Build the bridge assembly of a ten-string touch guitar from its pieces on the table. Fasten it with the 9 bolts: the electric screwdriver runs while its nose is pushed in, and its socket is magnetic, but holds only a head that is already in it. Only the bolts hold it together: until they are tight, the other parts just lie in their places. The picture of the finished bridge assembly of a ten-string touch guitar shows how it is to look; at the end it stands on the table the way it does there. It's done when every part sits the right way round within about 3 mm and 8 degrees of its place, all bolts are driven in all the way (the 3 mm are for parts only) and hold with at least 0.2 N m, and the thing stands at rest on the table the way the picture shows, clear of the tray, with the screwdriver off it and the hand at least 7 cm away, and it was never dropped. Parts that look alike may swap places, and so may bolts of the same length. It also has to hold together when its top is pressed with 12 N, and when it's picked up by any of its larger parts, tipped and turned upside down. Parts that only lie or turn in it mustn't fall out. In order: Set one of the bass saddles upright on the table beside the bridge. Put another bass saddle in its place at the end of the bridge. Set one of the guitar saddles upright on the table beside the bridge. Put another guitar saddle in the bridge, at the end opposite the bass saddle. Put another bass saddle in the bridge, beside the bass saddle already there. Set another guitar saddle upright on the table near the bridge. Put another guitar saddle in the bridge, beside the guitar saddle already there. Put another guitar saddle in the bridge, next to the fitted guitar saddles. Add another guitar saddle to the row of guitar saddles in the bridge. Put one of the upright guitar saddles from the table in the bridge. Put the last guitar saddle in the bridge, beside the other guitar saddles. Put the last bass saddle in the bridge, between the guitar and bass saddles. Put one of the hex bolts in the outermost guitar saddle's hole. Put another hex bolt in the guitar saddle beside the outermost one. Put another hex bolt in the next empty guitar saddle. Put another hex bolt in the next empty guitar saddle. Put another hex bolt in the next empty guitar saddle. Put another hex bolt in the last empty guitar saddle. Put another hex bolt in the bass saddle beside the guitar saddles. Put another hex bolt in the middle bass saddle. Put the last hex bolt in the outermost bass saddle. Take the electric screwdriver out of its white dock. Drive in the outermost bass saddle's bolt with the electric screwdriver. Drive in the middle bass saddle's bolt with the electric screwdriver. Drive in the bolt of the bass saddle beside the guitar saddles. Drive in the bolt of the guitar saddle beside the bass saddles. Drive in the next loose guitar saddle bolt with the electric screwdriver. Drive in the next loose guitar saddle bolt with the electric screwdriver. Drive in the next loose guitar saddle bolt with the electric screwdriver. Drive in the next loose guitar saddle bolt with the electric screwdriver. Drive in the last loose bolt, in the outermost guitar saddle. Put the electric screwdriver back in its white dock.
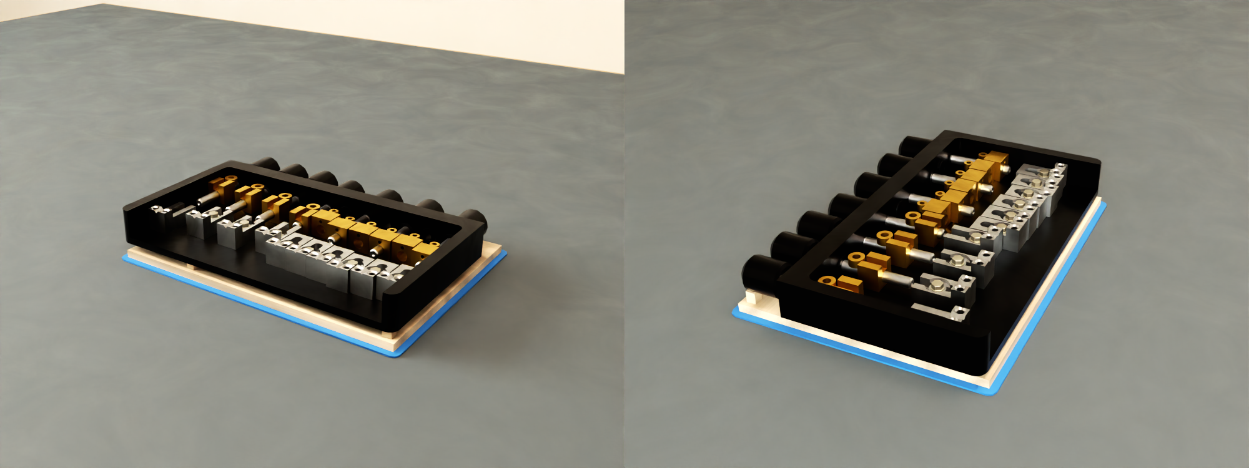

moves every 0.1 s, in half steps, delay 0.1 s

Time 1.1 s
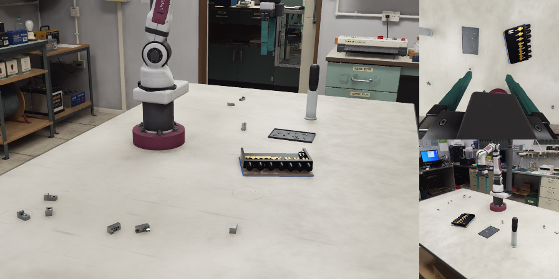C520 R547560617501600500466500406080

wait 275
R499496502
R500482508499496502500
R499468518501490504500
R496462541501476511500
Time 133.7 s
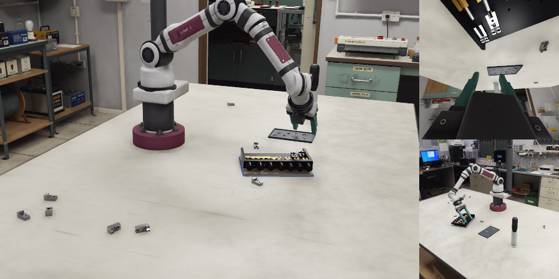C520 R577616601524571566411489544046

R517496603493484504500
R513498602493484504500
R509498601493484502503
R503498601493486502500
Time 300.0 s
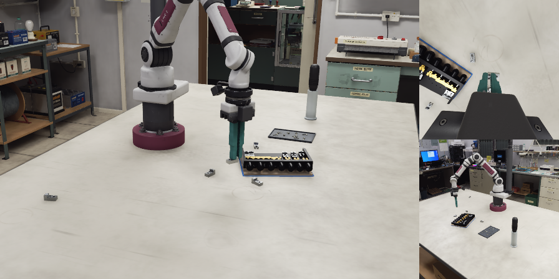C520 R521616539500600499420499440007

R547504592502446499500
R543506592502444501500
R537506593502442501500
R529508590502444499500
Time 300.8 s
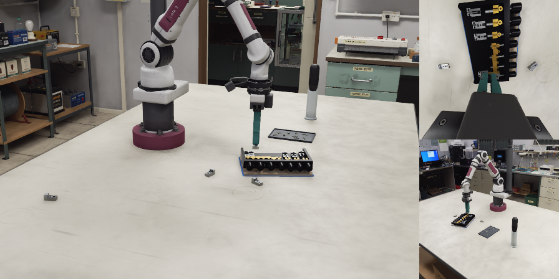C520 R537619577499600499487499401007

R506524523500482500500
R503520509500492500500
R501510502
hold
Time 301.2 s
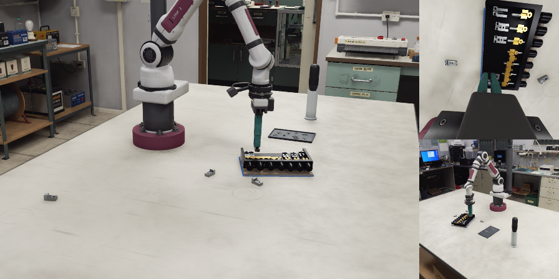C520 R538624583499600500502500400007

hold
hold
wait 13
R502510501
R502522501
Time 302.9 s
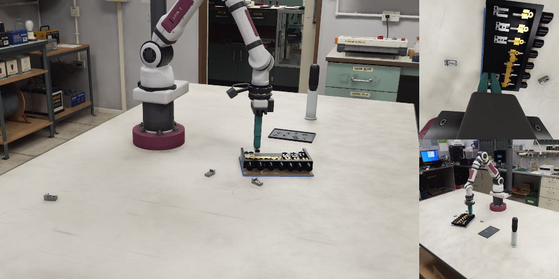C520 R538624583500600500502500400007

R499526502
R499516502
hold
R500500500
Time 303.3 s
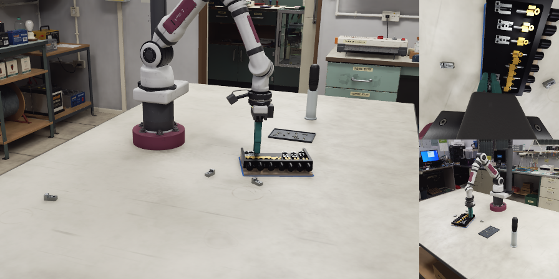C520 R538629583500600500502500400007

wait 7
R499500498
hold
R499500498
hold
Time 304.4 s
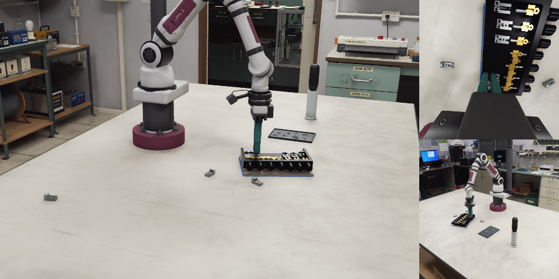C520 R538629583500600500502500400007

hold
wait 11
R500500500500500500514
R500500500500500500506
hold
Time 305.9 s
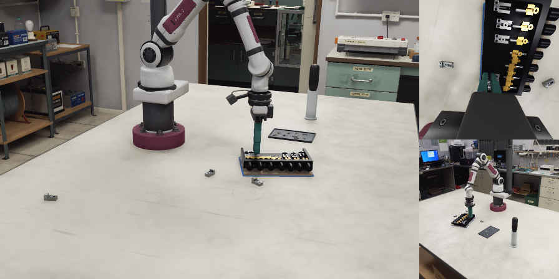C520 R538629582500600500502500400011

hold
R500494500500502500500
R499480496500506500500
R494470486500516500500
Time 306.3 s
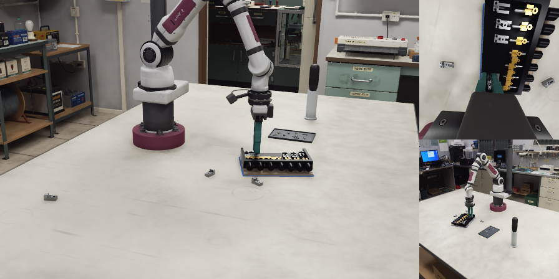C520 R538628582500600500501500400013

R489470467501536498500
R483476453501554498500
R478484443499564498500
R475488438499568498500
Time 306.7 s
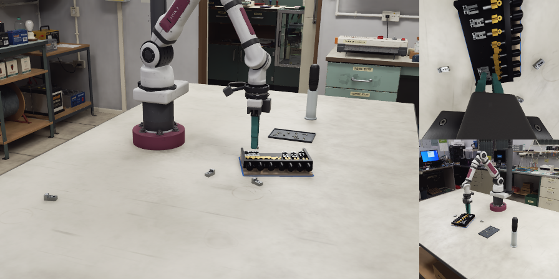C520 R535622574501600500471501404013

R472492433499570498500
R470494433499570498500
R468496434499570498500
R462496432501570498504
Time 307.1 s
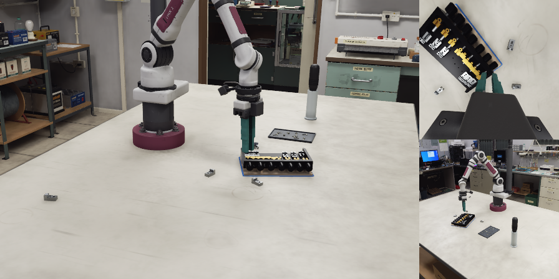C520 R529620560504600499428502431013

R458498433499570498500
R455498436499570498510
R453498436499570498500
R448498436499570498506
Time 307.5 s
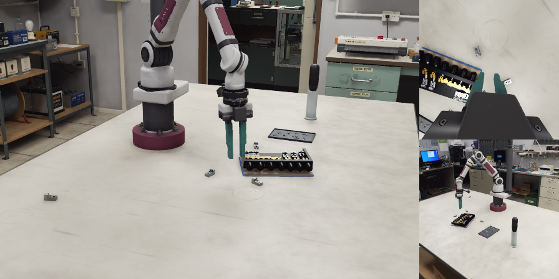C520 R520619546506600498403505476023

R445498440501570498500
R444498443501570498506
R439498446499570498500
R437500447499570498506
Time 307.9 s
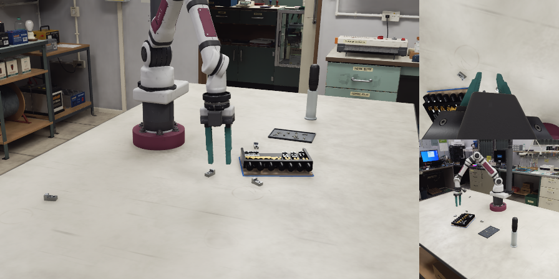C520 R508619534507600496404508528035

R432502448499570496500
R428502449499570496506
R425502450499570496500
R424500454499570498504
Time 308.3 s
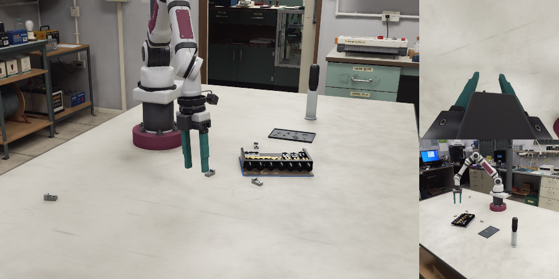C520 R493619523508599492431511572047

R421498457499570498500
R420500461499570496500
R419502465499570496500
R415504470499570496500
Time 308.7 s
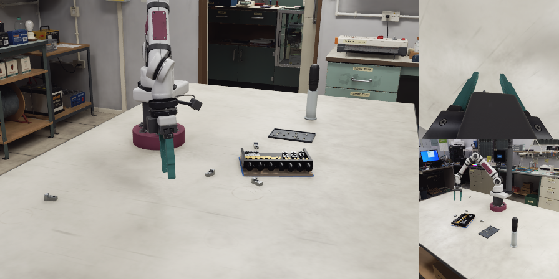C520 R476619514507599489476512596051

R412504473499570496500
R410504479500570494500
R407504484500570494500
R405504488499570496500
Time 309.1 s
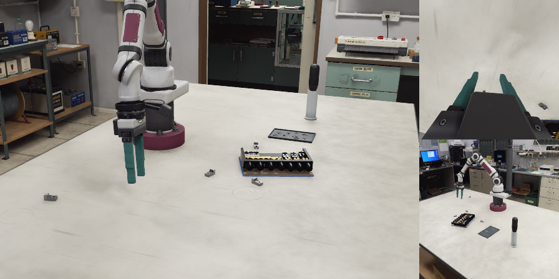C520 R457619509506599486528512595051

R405504490499570496500
R404506494498568493500
R400510499498568493500
R400512505500570494500
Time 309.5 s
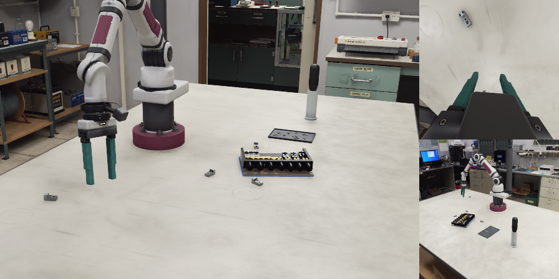C520 R437620507504598483572509569051

R402512512497570495500
R407512518497568495500
R415516518498562493500
R426518517497554495500
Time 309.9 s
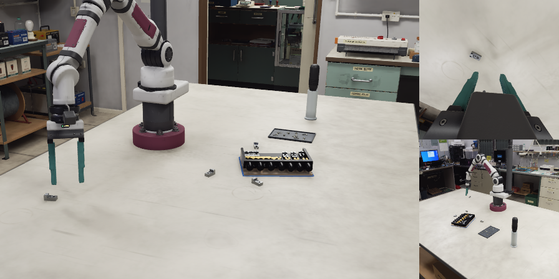C520 R417623510501598481597504526051

R440520517499546498500
R457522516499536498500
R471522512499524498500
R486518506500512500500
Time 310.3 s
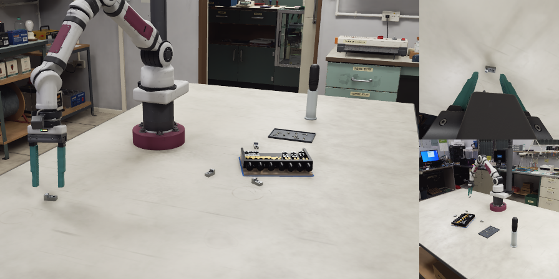C520 R405627514499598479600500495051

R495510503
R500502500500502500500
R500500500
hold
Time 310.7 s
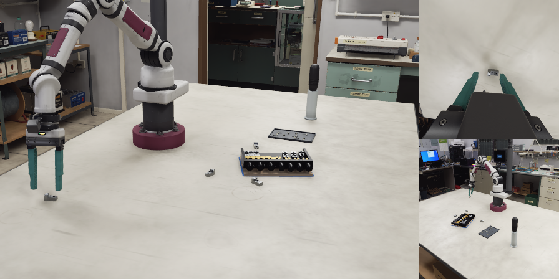C520 R404629514498598479600500491051

hold
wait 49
R500504500
R500508500500502500500
R500512500
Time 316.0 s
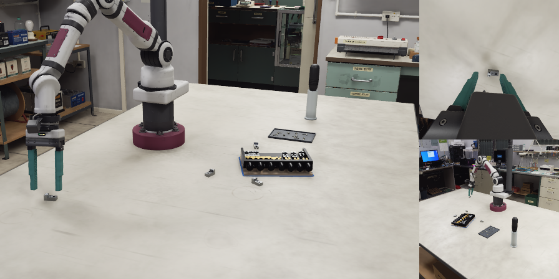C520 R404629514498598479600500491051

R500514500500502500500
R500510500
R500506500
R500504500
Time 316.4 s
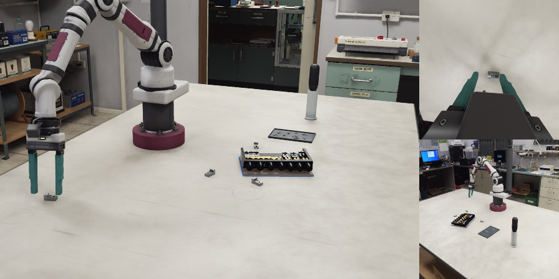C520 R404632514498598479599500490051

hold
hold
R500500500500500500460
R500500500500500500460
R500500500500500500460
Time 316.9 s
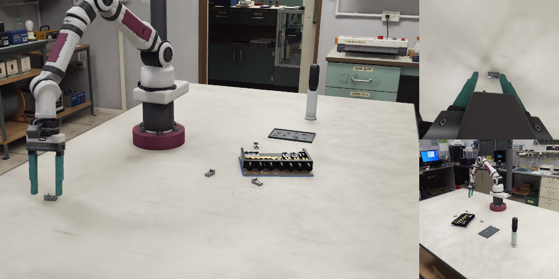C520 R404632514498598479599500490044

R500500500500500500464
hold
hold
hold
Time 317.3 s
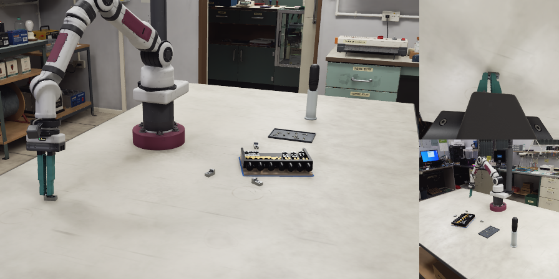C520 R404632514498598479599500490007

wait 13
R502496501
R505480497499498502500
R514466494501488502500
R536460486505470504500
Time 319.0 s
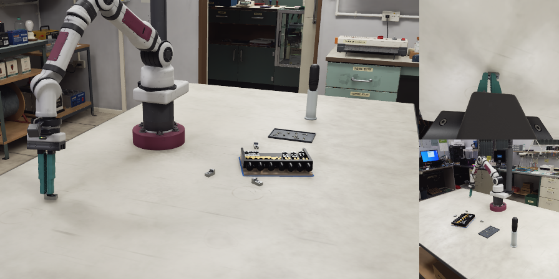C520 R404630514497598479600501490006

R556458479505454506500
R575466479506442506500
R585474480506436506500
R591480484505434506500
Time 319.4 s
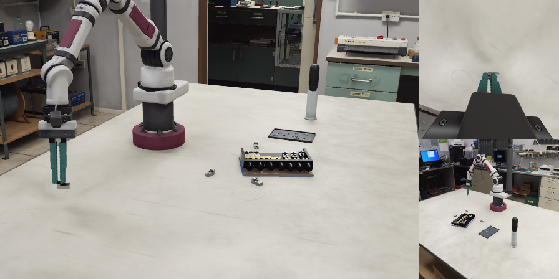C520 R416622510499598482598505521006

R593486489505432506500
R595490491505432506500
R594490493505432506500
R592492499505432504500
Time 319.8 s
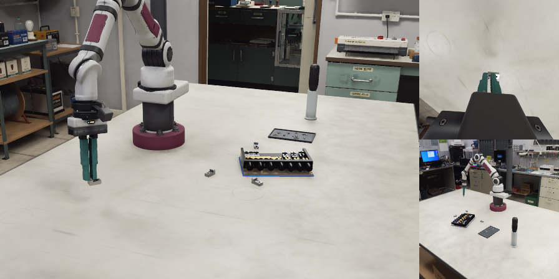C520 R435618507500599486575509565006

R591494504505432504500
R591496509505432504500
R590496513505434504500
R589496516505434504500
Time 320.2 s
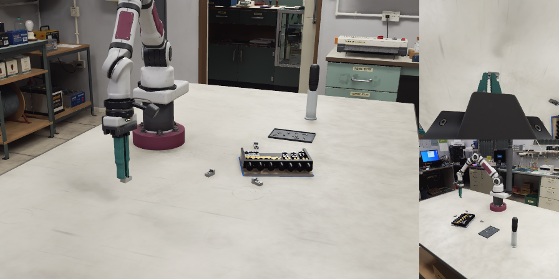C520 R455617508502600490534509594006

R590498521505432504500
R589498525505432504500
R587498530505432504500
R584498534505432504500
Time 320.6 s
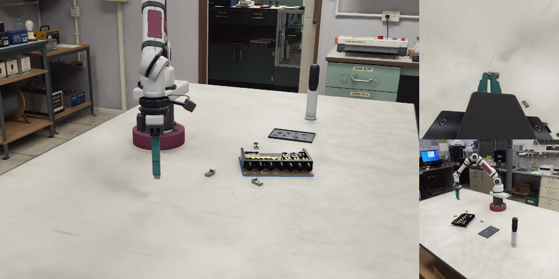C520 R474616512501600495485505599006

R583498538506432502500
R580498541506434502500
R577500542506434502500
R572500545506432502500
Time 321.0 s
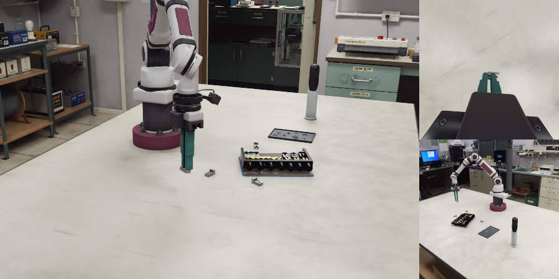C520 R491615520499600498439501579006

R569500548508432502500
R568500550508432502500
R566500551506434502500
R563500555506434502500
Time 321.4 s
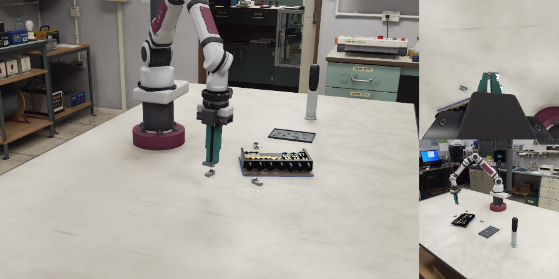C520 R506615529496600501409496540006

R558502557508432502500
R555502559508432502500
R553504560508432502500
R550504561510432503500
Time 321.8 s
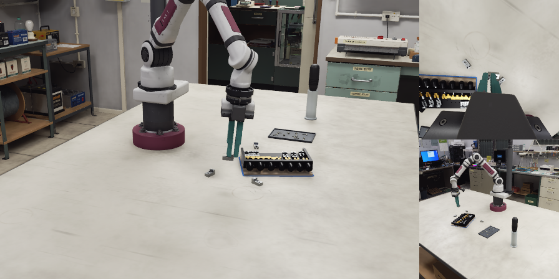C520 R519615541492600502401493492006

R545504564510434503500
R543504565510434503500
R542506567510432503500
R538506568510432503500
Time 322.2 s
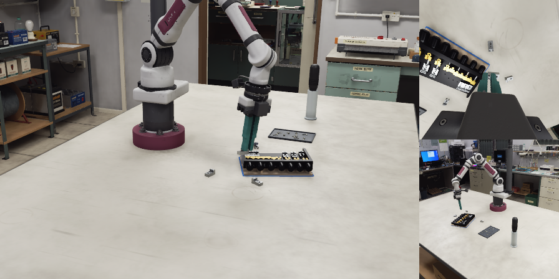C520 R529616555488599503417491445006

R534508567510434503500
R531510564509434505500
R527512563509436505500
R522512557510442503500
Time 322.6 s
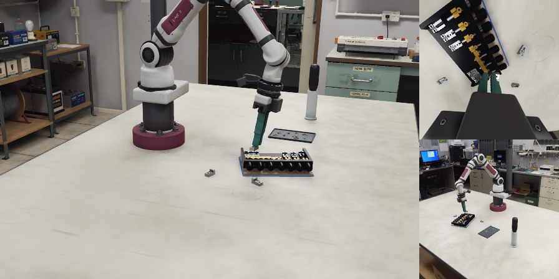C520 R537618569483599501454493411006

R518512549510448503500
R514514542510456503500
R513518533507466504500
R509520519504480501500
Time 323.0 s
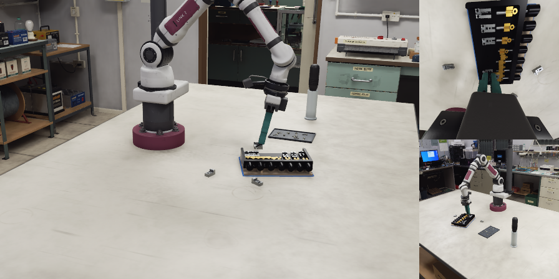C520 R541620580480598500492498400006

R504518507502490501500
R501512502
hold
hold
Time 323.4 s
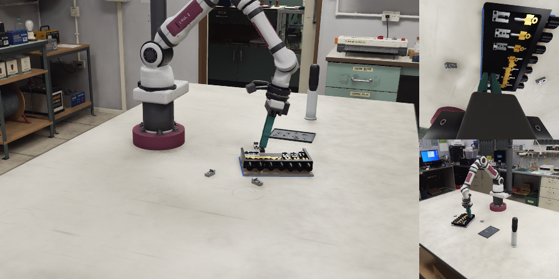C520 R542624582479598499502500400006

hold
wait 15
R500510500
R500522500
R500524500
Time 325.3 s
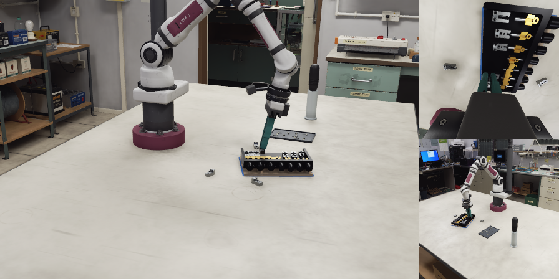C520 R543626582479598499502500400006

R500514500
hold
hold
hold
hold
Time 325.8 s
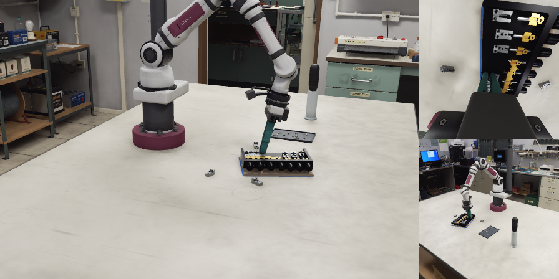C520 R542628582479598499502500400006

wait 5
R499500498
hold
R499500498
hold
hold
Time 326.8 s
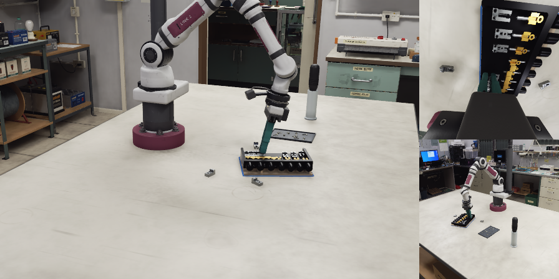C520 R542628582479598499502500400006

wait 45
R500500500500500500514
R500500500500500500506
hold
hold
hold
hold
hold
hold
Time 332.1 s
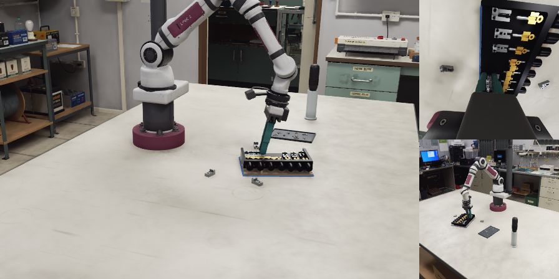C520 R542628582479598499502500400012

R500492500
R501476498
R499464483498490501504
R497462453496476501500
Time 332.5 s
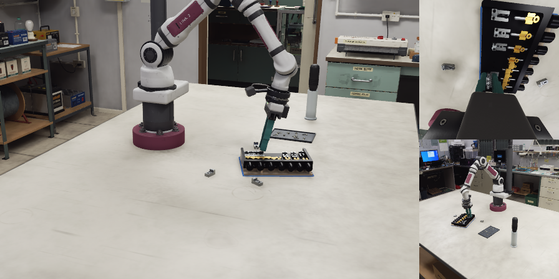C520 R542625581479598499503500400012

R494470429495464503522
R489480411492458506500
R486492402491456510520
R482502401492456514500
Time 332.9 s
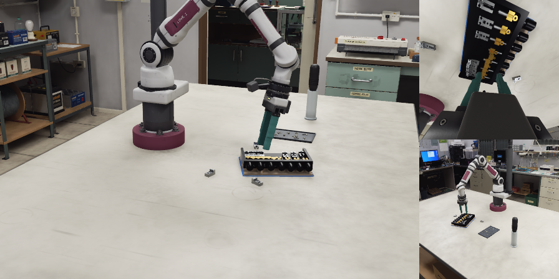C520 R541619565478597489529496405041

R478508406493460517500
R473514417493464515500
R473522431493468515500
R478528449496474513500
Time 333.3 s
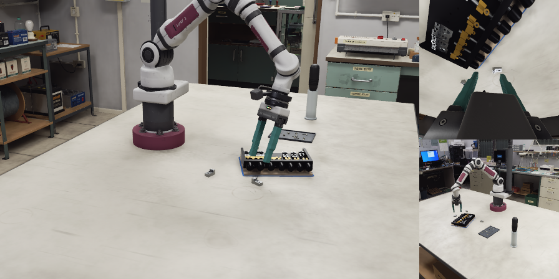C520 R536621547472594479555498417051

R483530466497482510500
R491528483
R495522494498496501500
R498512499
